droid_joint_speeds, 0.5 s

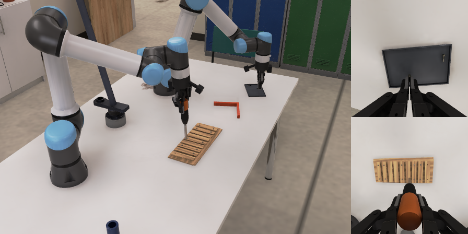R joints 31 0 111 115 86 33, 398 -45 218, 4 10 -99, -3 -99 -10, 32. L joints -37 18 117 136 90 -15, 546 619 45, 1 0 -100, -39 92 0, 2. Camera 1014 -1300 1013, -40 76 -52, 89 45 -2

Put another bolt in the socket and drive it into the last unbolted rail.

[0.09, 0.26, -0.11, 0.50, -0.43, 0.18, 0.83, 0.04, -0.21, 0.19, -0.24, -0.35, 0.56, 1.00]
